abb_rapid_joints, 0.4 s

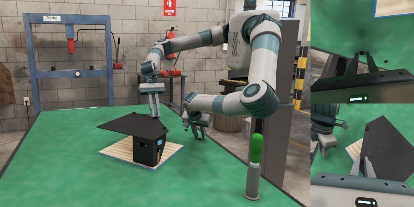R joints 79 6 -104 83 -80 45 -36, 551 190 143, -14 52 -84, 97 26 0, 17. L joints 28 53 -67 119 76 -65 113, 319 162 17, -27 -48 -83, 87 -50 0, 29. Torso joints 794. Base. Camera 579 1355 486, -2 -97 -24, -100 2 0
T_ROB_R: MoveAbsJ [79.2,6.5,-103.9,82.9,-80.2,45.2,-35.7], vmax, fine, tool0;
T_ROB_R: g_MoveTo 16.7;
T_ROB_L: MoveAbsJ [27.8,53.2,-67.1,119.5,76.2,-65.4,113.3], vmax, fine, tool0;
T_ROB_L: g_MoveTo 29.4;
Set_torso [793.9];
Set_base [0.0,0.0,0.0];

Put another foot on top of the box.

T_ROB_R: MoveAbsJ [79.2,6.4,-104.0,82.8,-80.2,45.2,-35.8], vmax, fine, tool0;
T_ROB_R: g_MoveTo 10.7;
T_ROB_L: MoveAbsJ [27.8,53.1,-67.2,119.5,75.8,-65.5,113.5], vmax, fine, tool0;
T_ROB_L: g_MoveTo 16.7;
Set_base [0.0,0.1,0.0];
